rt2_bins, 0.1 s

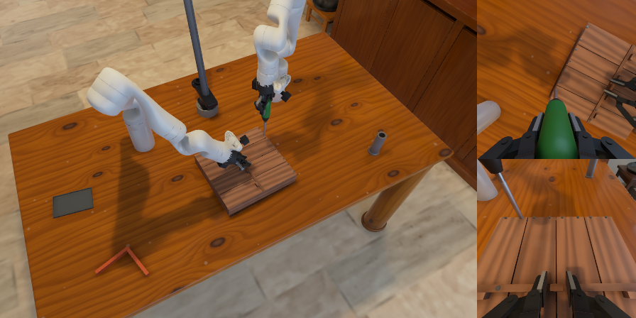R 391 -9 850, -3 64 -77, 100 5 0, 28. L 291 132 990, 1 2 -100, 50 -87 -1, 37. Camera 1078 -391 1966, -51 27 -82, 45 89 1

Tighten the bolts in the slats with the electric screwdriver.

0 128 128 128 128 128 128 172 129 128 130 128 128 128 255
